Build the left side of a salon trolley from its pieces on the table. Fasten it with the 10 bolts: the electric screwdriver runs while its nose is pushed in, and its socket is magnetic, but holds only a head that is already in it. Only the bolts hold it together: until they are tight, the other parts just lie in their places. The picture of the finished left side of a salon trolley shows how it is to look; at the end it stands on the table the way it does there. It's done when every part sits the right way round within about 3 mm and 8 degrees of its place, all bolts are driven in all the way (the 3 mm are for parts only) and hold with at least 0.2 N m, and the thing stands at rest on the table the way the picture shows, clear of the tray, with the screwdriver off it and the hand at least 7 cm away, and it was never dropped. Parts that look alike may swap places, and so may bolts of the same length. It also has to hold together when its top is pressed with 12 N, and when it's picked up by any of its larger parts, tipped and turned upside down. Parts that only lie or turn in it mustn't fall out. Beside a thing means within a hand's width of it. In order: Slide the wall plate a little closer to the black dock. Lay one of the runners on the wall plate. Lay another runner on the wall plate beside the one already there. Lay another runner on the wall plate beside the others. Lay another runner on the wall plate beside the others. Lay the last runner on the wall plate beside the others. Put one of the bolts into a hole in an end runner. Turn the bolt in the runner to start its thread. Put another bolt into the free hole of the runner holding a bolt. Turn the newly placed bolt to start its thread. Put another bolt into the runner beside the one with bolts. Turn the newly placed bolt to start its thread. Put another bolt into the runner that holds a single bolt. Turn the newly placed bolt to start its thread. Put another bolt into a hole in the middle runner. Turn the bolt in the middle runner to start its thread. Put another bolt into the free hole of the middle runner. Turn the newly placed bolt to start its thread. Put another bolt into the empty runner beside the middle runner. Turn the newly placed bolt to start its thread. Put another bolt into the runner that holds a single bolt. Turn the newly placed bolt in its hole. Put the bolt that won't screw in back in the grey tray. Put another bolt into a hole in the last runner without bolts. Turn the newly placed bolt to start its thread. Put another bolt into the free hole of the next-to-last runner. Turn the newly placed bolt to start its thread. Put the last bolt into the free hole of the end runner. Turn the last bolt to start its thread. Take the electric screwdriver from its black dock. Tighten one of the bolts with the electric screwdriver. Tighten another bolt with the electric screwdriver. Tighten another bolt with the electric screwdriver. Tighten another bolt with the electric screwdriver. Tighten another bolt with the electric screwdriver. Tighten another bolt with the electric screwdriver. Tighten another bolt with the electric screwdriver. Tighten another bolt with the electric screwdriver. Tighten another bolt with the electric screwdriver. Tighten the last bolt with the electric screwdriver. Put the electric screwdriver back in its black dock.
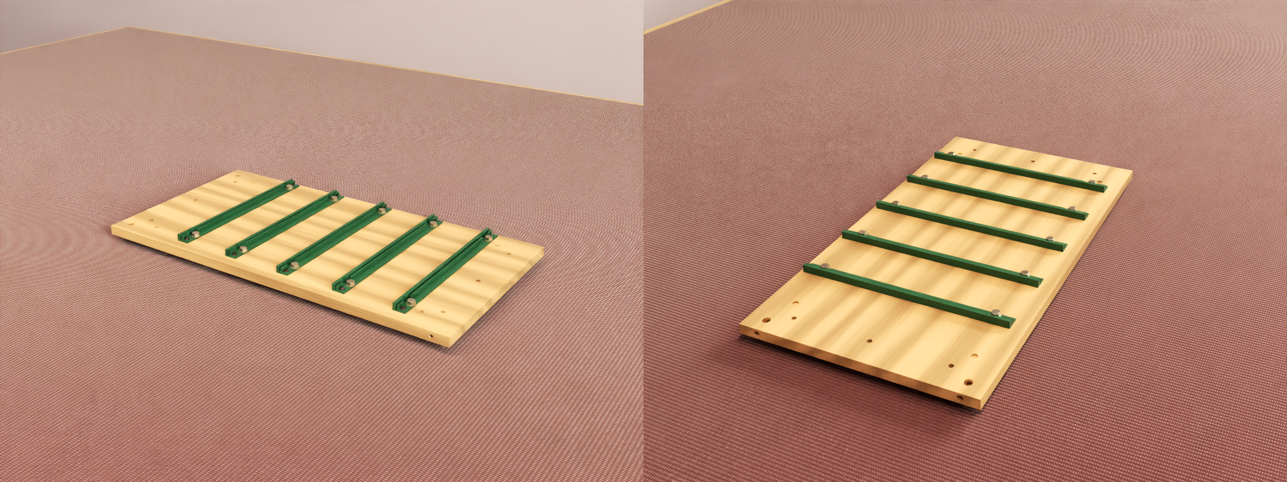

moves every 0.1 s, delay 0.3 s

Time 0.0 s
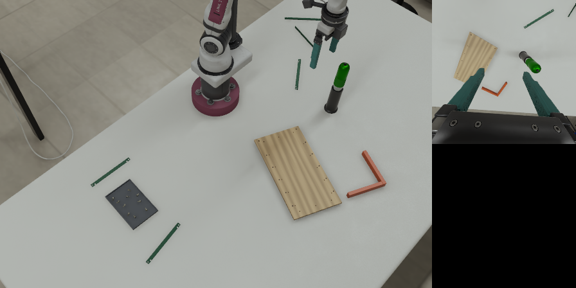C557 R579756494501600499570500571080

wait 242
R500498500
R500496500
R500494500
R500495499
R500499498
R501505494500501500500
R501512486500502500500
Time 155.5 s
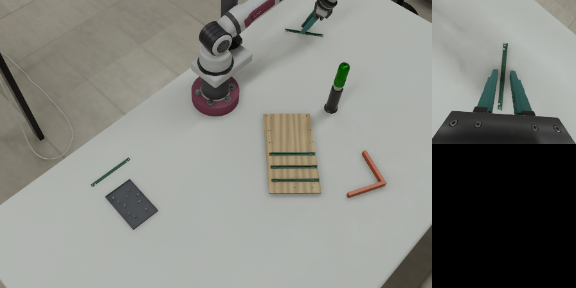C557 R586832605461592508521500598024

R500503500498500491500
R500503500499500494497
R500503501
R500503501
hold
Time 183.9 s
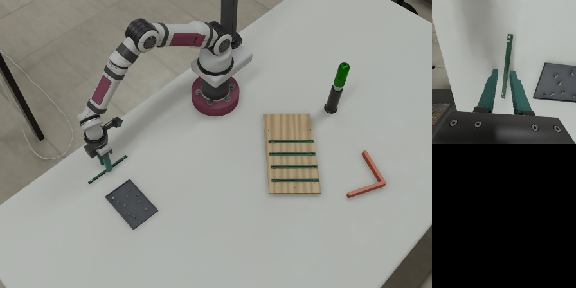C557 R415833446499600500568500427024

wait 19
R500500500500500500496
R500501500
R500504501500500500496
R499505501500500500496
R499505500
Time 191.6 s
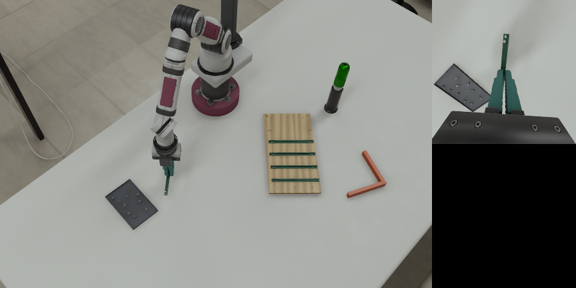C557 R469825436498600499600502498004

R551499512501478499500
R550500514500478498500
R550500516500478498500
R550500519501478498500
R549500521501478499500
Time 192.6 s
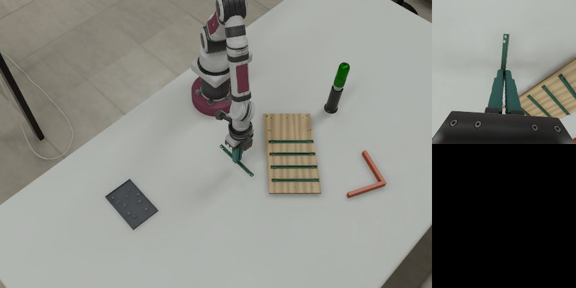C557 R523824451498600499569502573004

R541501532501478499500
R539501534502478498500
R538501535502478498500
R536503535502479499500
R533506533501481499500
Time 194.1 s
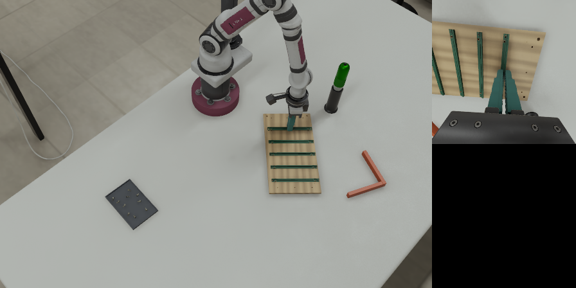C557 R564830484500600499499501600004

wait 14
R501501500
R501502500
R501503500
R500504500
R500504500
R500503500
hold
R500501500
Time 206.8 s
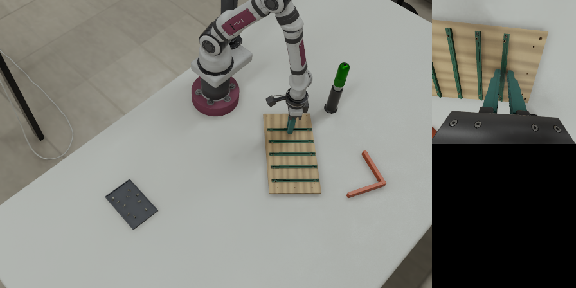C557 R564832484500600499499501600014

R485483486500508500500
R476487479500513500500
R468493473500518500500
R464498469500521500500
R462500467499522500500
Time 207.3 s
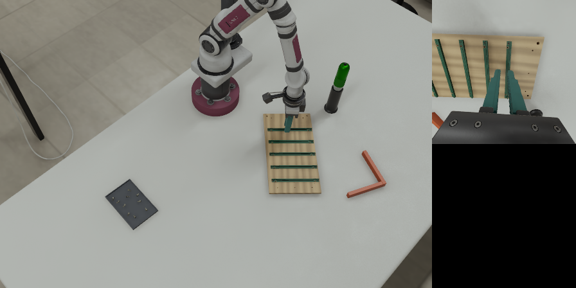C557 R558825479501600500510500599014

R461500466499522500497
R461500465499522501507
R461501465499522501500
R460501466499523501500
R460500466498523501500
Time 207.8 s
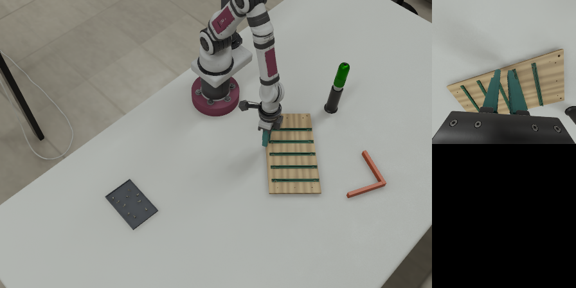C557 R539825462503600500547499588011

R459500467498522502500
R459500467499522502500
R459500468499522501500
R458500469498522501500
R457500471498523501500
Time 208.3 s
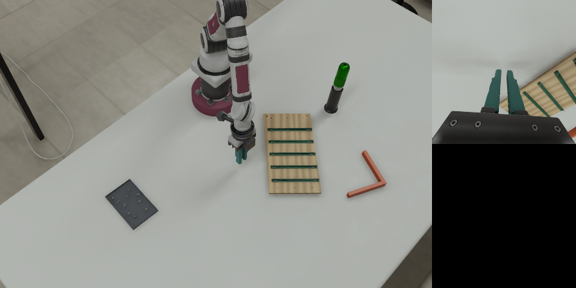C557 R520825447503600498575499566011

R457500472499523502500
R455500473499523502500
R454500474499522501500
R453500476499522501500
R452502478499523502500
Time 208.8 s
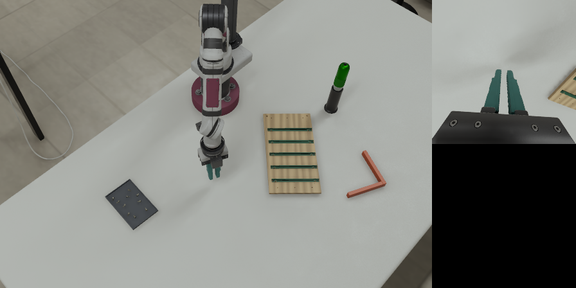C557 R496824431502600496596499527011

R452503480499523502500
R451504481498522501500
R450505483498522501500
R450506485499523502500
R449506487499523502500
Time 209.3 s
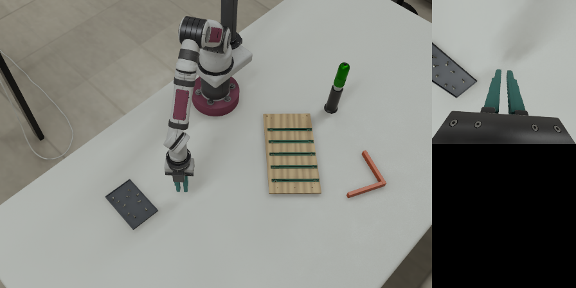C557 R472825420500600495599499487011

R449506488499522502500
R450507490499522502500
R451507492499521502500
R458506495499518501500
R467504496499514501500
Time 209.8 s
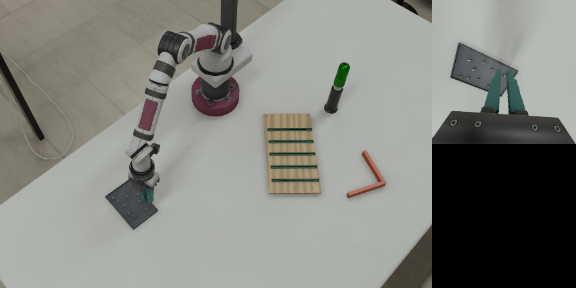C557 R448828414497600495588500453011

R479503497499509502500
R488502498499505502500
R495501499
hold
R500501500500500500500
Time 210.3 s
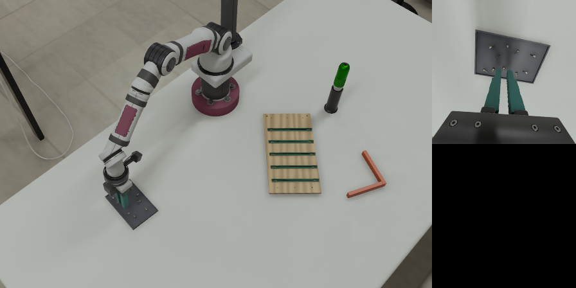C557 R431830412495600495573500432011

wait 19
R502502502
R505504504
R507506505500499500500
R507507506
R505506504500499500500
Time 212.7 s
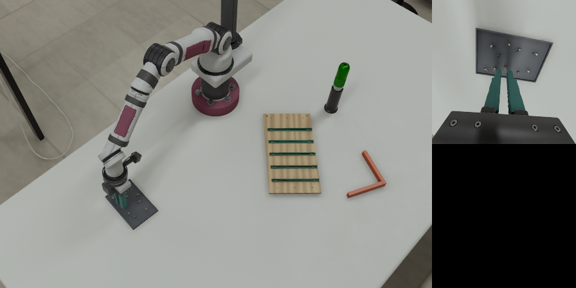C557 R431831413495600494573500432011

R502505501
R501505500
R500505500
hold
hold
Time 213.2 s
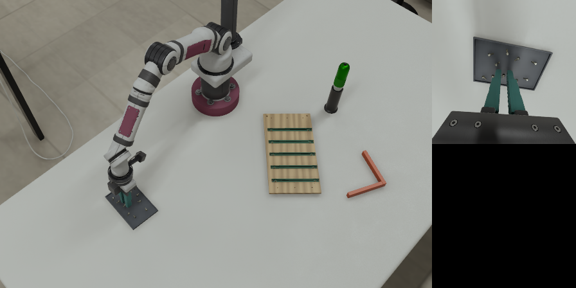C557 R434834414494600494574500433011

R500500500500500500489
hold
hold
hold
hold
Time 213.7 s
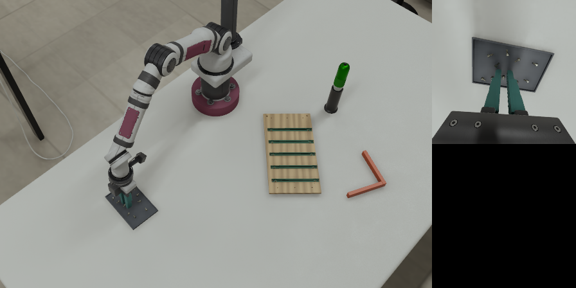C557 R434835414495600494574500433006

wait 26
R500498501
R501495501500499500500
R504487500501496499500
R509480499502491498500
R518478500505483497500
R527481501508475495500
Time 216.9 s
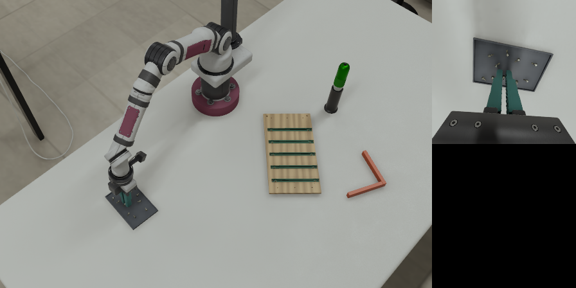C557 R435833415495600494575500434006

R534488502510468495500
R537494503511464496500
R539498504512463497500
R539500504513463498500
R540501505513462500500
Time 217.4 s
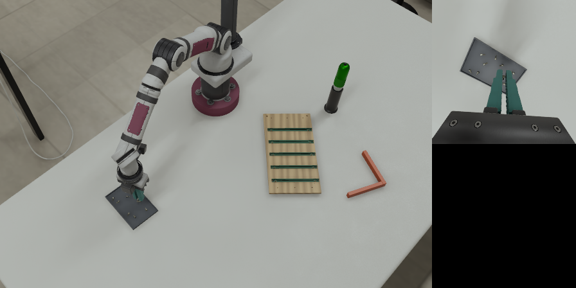C557 R448824415501600507597501476006

R540501505512462502500
R540501506511463503500
R539501507511463505500
R539500508510462507500
R539499508509462508500
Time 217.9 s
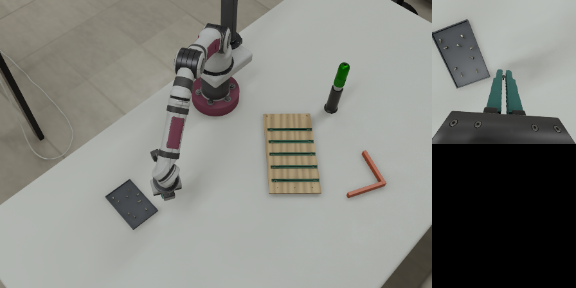C557 R469824417486596526590501543006

R539499508508463509500
R539500509507463509500
R538501509505463510500
R538500508504463511500
R538500508502463512500
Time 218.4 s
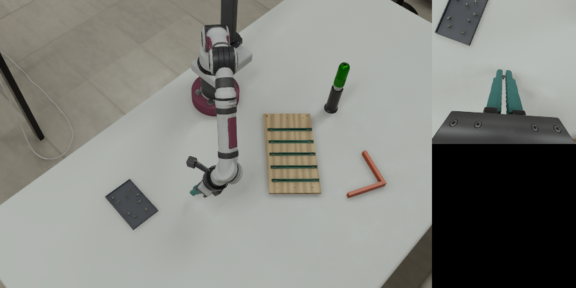C557 R489824421454587520541501591006

R539501508500463511500
R539501508499463511500
R539501508497463511500
R538500508495463510500
R539500508494463509500
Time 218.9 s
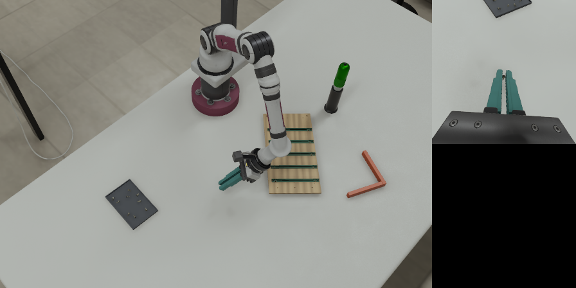C557 R510824425435574482474500597006

R539500508493463509500
R539501507492463508500
R538501507491462506500
R537500506490463505500
R535501506490466503500
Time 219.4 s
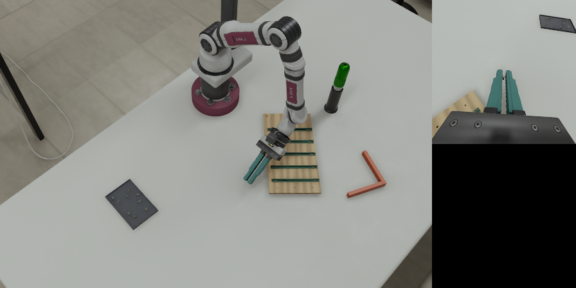C557 R531824429452558434419499559006

R531503505491470501500
R523506504493477500500
R515508502495485500500
R506507500497492500500
R501504499
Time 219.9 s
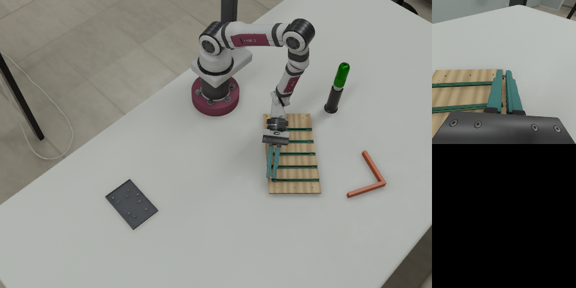C557 R548826433495544410400499506006

R500502499
hold
hold
hold
hold
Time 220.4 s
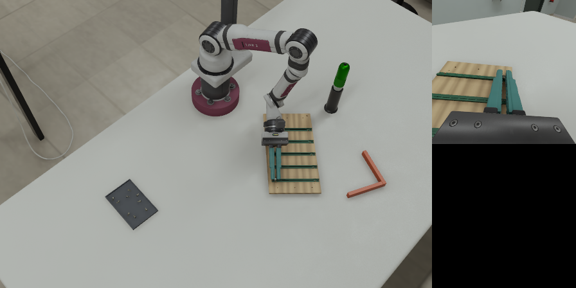C557 R550828433501541409400499499006

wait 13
R501499499
R502499498
hold
R500501499
hold
R500502500
hold
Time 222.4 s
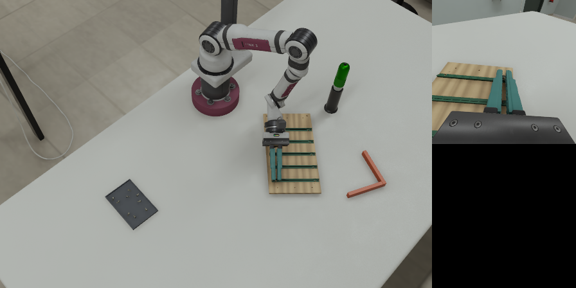C557 R550828432501541409400499499006

R500502500
hold
hold
hold
hold
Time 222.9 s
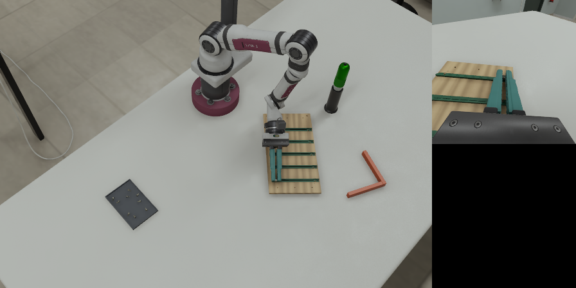C557 R550829432501541409400499499006

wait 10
R500501500
R500502500
R500502500
R500502500
R500502500
hold
R501501500
R501501501
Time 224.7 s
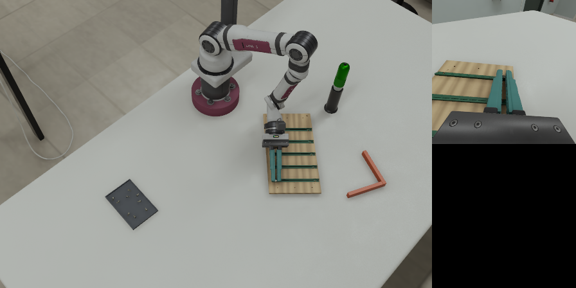C557 R550829432501541409400499499006

R500501501
hold
R499501500
R499501499
R500501499
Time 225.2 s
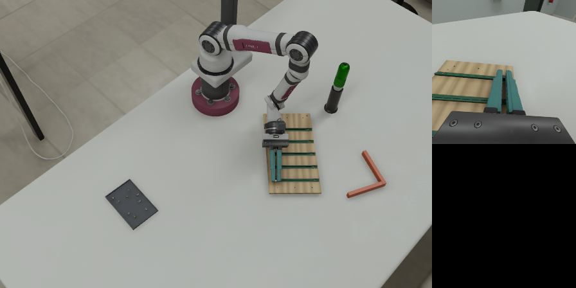C557 R550829432501541409400499499006

hold
R500501500
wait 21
R500501500501500500515
R500501500501500500507
hold
hold
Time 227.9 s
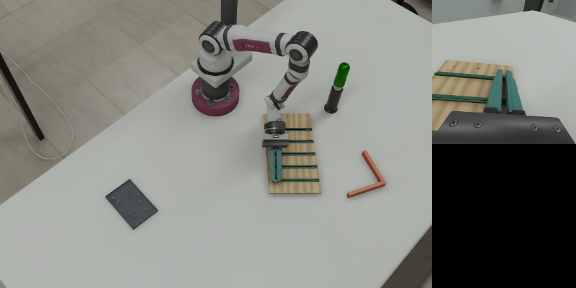C557 R550829432501541409400499499006

hold
R500499500500500500500
R500497500
R500493500499500502500
R500489500499500506500
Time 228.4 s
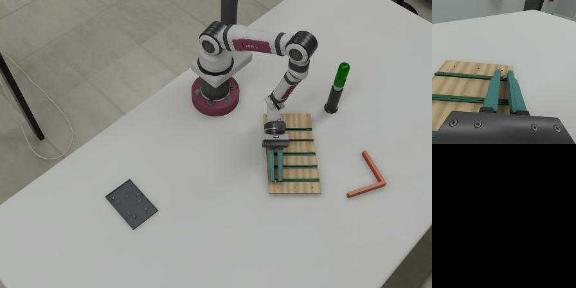C557 R550829432501541409400500499013

R500490501499502515500
R499494502500505525500
R499497502505510530500
R499499502512515529500
R499500503521518522500
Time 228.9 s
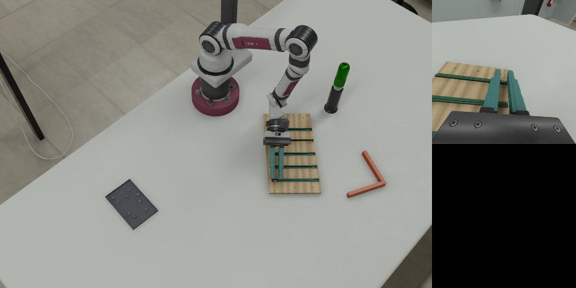C557 R550826432493540409401484501013

R500501504529519513487
R500501504536517503500
R500501504540514494500
R500501505539509486500
R500501505537505480500
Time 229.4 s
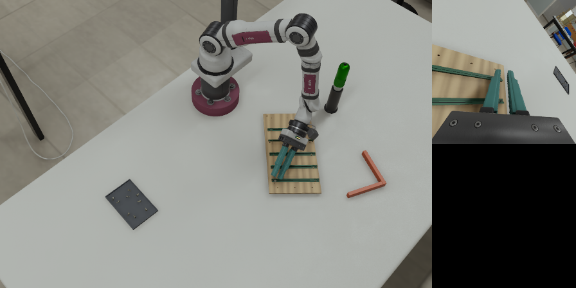C557 R550826433454558433417446511013

R499502504531501475500
R499503503525498473500
R499503503517497476500
R499502503511497481500
R499501502506498488500
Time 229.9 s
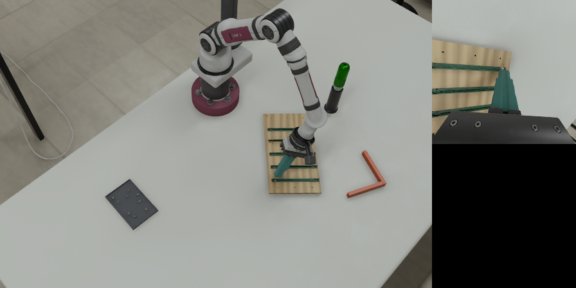C557 R550826435475596487404474492000

R499501501503499494500
hold
R500501501500500499500
hold
hold
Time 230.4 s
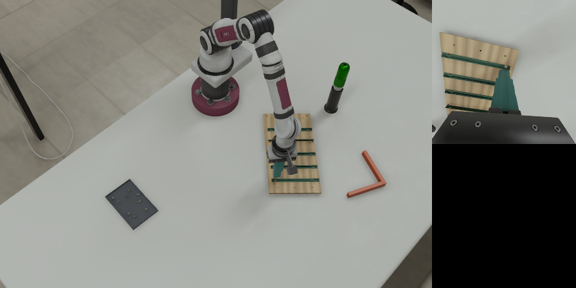C557 R550827435500600500401500486000

R499500500
hold
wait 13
R499502499
R498505497
R499506495
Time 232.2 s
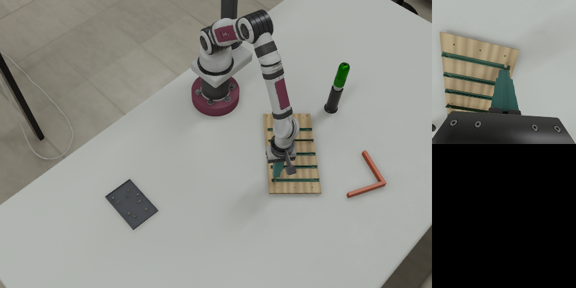C557 R550827435500600500401500486000

R500505494
R500504495
R500504497
R501503499
R501502500
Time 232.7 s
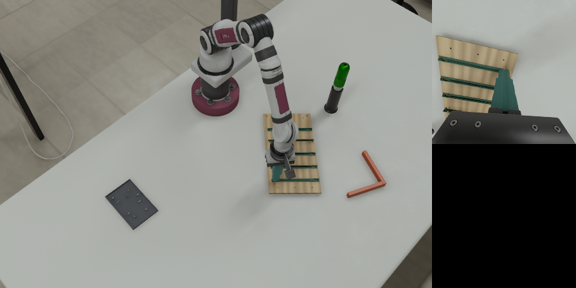C557 R549829433500600500401500486000

R500502500
hold
R500501500
R501501500500501500500
R502501501500509500500
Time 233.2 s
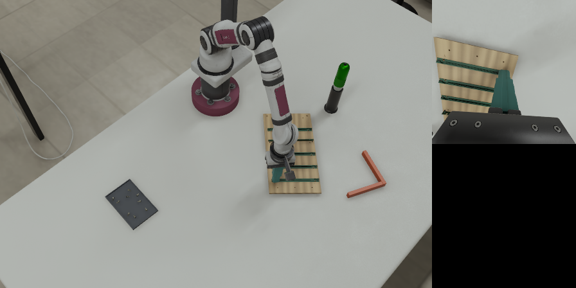C557 R550830433500600500401500486000

R502502501500521500500
R501502500500537500500
R500502500500550500500
R500502500500556500500
R500502500500558500500
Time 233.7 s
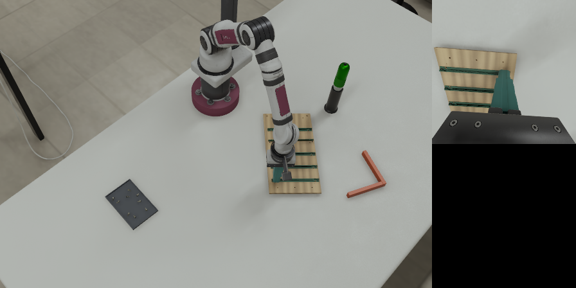C557 R550831433500600499401500515000

R500502500500559500500
R500502501501558500500
R500502501501558500500
R500502501500558500500
R500502500500559500500
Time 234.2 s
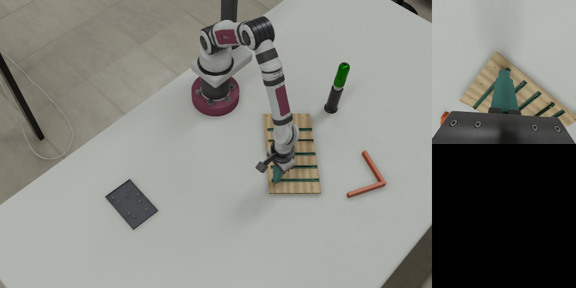C557 R550831433501600499462501592000

R500502500500559500500
R500502500500558500500
R500502501500558500500
R500502501501559500500
R500502501501559500500
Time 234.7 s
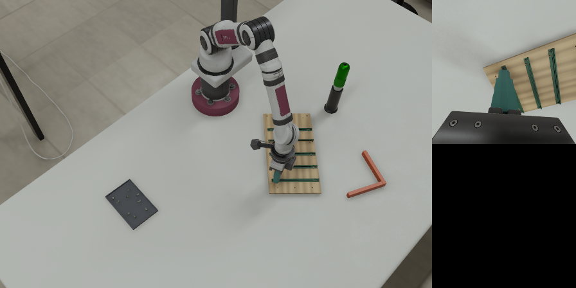C557 R550831433500600499552501585000

R500502500500558500500
R499502500500558500500
R499502500500558499500
R500502501500558499500
R500502501500559500500
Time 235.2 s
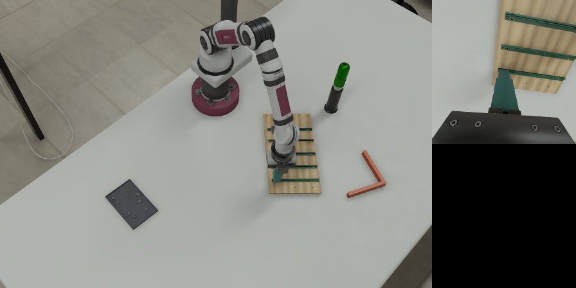C557 R550830434500600499599500487000

R500502501500559500500
R500502501500558500500
R500502501500558500500
R500502500500559500500
R500502500500558500500
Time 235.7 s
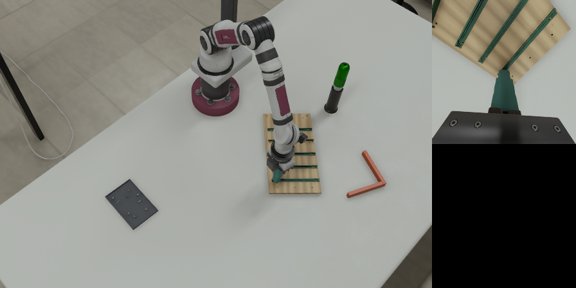C557 R551830434500600499538499408000

R500502500500558500500
R500502501500557499500
R500502501500550499500
R500502500500540500500
R500501500500524500500
